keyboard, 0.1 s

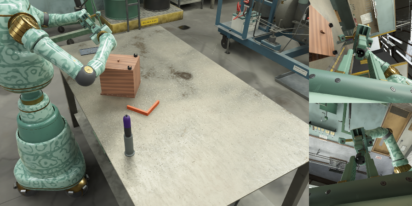R -339 609 1534, -47 0 88, -76 50 -41, 21. L -355 610 1563, 47 -1 -88, -44 -87 -23, 36. Base. Camera 1711, 0 59 80, 100 1 0

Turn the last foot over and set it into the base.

R> x21 L> d3 s4
